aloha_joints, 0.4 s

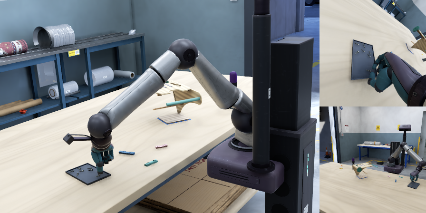R joints -58 43 5 78 -42 73 119, 417 412 19, 0 0 -100, 77 -64 0, 3, tips 18 34 107, 18 60 108, 6 43 74, -10 40 66, -21 39 60. Torso joints 498. Base. Camera -560 1277 622, 60 -75 -28, -79 -61 -6
[-1.013, 0.754, 0.084, 1.364, -0.725, 1.271, 2.085, 0.03, 0.018, 0.034, 0.107, 0.018, 0.060, 0.108, 0.006, 0.043, 0.074, -0.010, 0.040, 0.066, -0.021, 0.039, 0.060, 0.498, 0.000, 0.000, 0.000]

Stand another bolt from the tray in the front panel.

[-1.009, 0.781, 0.081, 1.351, -0.733, 1.250, 2.079, 0.03, 0.018, 0.034, 0.107, 0.018, 0.060, 0.108, 0.006, 0.043, 0.074, -0.010, 0.040, 0.066, -0.021, 0.039, 0.059, 0.498, 0.000, 0.000, 0.000]
